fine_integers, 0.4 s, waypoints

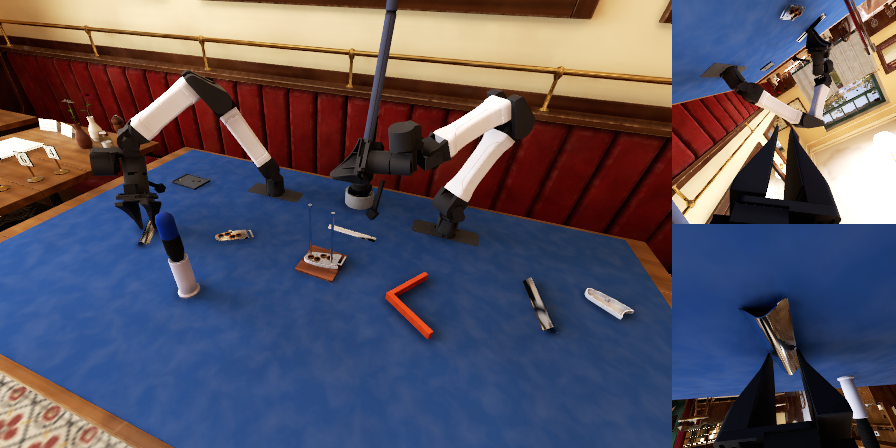R 404 -530 14, 46 30 -84, -55 83 0, 31. L 221 -15 200, -6 -98 -17, 69 -16 70, 15. Camera 900 226 560, -77 -26 -58, -35 94 4
40395,-53020,1383,-7427,24709,2188,3149,22061,-1500,19996,16674,6236,-6130,1504

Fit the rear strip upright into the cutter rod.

40366,-52945,1384,-7423,24707,2199,2827,21649,-2632,19396,16908,5169,-6062,1504
